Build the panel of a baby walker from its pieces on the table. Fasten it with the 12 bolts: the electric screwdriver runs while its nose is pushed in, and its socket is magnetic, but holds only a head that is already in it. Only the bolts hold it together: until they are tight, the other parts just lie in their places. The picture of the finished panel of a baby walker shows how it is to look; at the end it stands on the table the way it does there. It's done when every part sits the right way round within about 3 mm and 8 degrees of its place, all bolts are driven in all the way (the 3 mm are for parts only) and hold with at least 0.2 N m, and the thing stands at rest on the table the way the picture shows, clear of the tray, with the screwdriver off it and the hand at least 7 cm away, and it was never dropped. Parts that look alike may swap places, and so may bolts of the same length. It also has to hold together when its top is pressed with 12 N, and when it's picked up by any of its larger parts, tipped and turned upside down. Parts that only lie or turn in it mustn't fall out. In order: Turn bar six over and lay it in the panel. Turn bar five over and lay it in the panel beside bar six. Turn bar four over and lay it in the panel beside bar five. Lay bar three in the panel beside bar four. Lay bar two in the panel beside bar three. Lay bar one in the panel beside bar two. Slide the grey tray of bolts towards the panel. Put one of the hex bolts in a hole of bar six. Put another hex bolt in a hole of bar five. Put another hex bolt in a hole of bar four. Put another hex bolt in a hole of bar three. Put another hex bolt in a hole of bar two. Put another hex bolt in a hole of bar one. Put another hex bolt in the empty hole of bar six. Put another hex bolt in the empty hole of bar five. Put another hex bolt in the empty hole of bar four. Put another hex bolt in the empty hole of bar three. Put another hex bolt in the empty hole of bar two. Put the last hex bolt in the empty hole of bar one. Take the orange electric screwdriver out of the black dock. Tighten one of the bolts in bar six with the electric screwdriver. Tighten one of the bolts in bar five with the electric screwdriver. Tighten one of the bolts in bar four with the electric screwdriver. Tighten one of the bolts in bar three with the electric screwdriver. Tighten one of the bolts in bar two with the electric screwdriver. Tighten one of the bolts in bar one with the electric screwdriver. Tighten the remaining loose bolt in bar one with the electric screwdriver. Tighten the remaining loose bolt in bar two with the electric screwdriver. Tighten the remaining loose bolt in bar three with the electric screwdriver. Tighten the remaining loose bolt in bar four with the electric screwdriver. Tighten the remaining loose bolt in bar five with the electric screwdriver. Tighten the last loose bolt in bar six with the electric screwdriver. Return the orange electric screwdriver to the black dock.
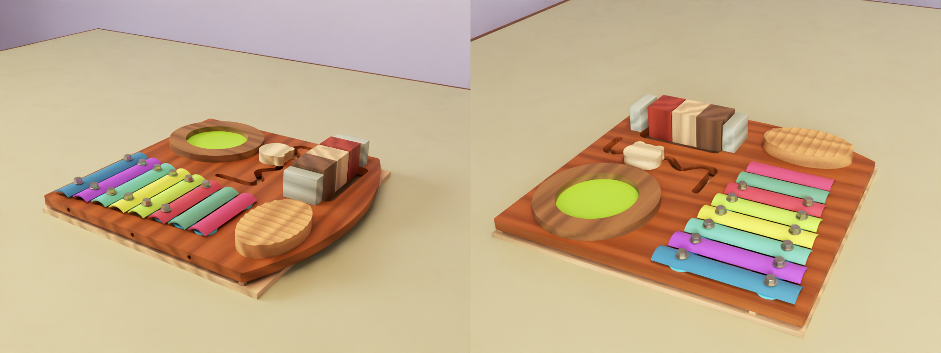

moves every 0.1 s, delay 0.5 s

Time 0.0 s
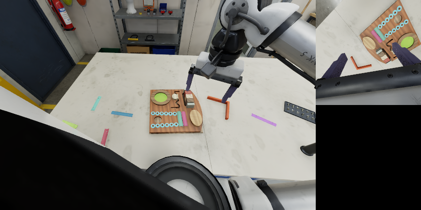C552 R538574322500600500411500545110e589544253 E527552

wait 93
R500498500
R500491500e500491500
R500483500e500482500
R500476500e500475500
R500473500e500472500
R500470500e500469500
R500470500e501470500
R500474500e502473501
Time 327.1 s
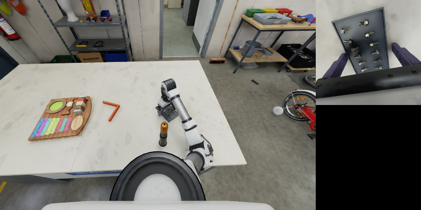C552 R512666369500600500419500441108e546640292 E500552

R501490499500480500500e527469506
R501492499500481500500e527467506
R500492500500481500500e524465506
R500493500500481500500e522464506
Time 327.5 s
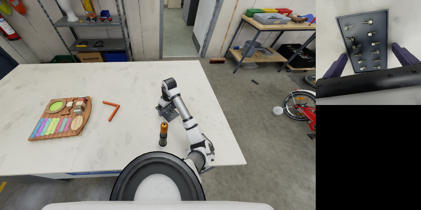C552 R512664370499600500430499428108e549637293 E500552

R500493500500481501500e518466506
R500495500500481501500
R500496501500481500500
R500497500500480500500
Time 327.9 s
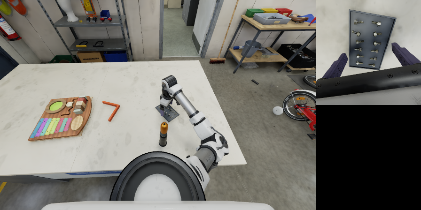C552 R512660369500600499453499412108e560623296 E500552

R500497499500480500500
R501498499500481500500
R501498499500481500500
R501498500500481500500
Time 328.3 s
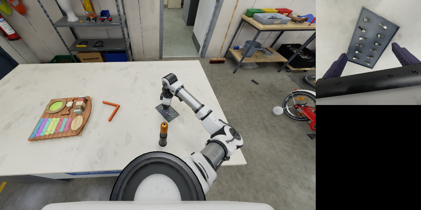C552 R512658369500600499480499402108e565613298 E500552

R501497500500481500500
R501497500500481500500
R501497500500481500500
R501498500500481500500
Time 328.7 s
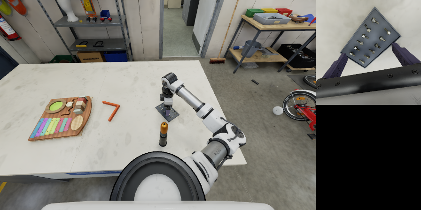C552 R512657369500600499508499400108e567610298 E500552

R500499500500481500500
R499499500500481500500
R499498500500481500500
R500498500500481500500
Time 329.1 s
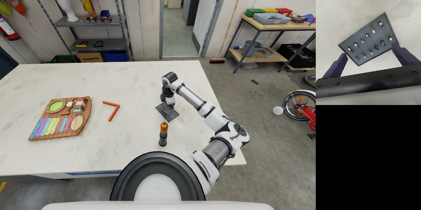C552 R513656369501600499536499407108e568607299 E500552

R500499500500481500500
R500499500500481500500
R500498500500480500500
R501498500500480500500
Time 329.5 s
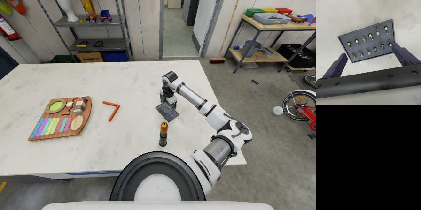C552 R512655369501600499560499420108e569604299 E500552

R501499499500481500500
R501500499500481500500
R500500500500481500500
R499500500500481500500
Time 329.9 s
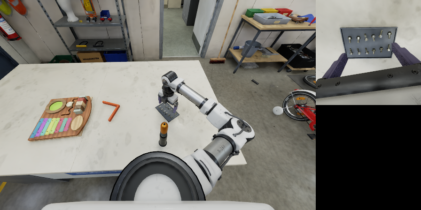C552 R512655369501600499580498440108e569602300 E500552

R499500500500481500500e500499500
R500500500500481500500
R500499500500481500500
R500499500500481500500
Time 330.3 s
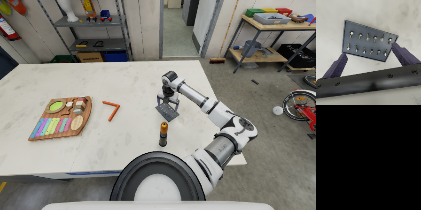C552 R513654369502600499594498465108e570599300 E500552

R500499501500481500500
R501500501500481500500
R500501500500481500500
R500501499500481500500
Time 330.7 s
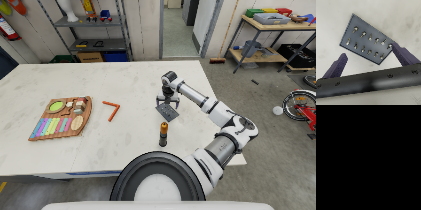C552 R512655369502600500600498492108e570598300 E500552

R500500500500481500500
R501500500500481500500
R501500500500481500500
R500500500500482500500e500500500
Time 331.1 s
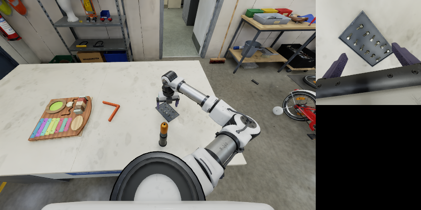C552 R513655369502600500598498520108e571596300 E500552

R500500501499485500500
R500501501499491500500
R500500500500496500500
hold
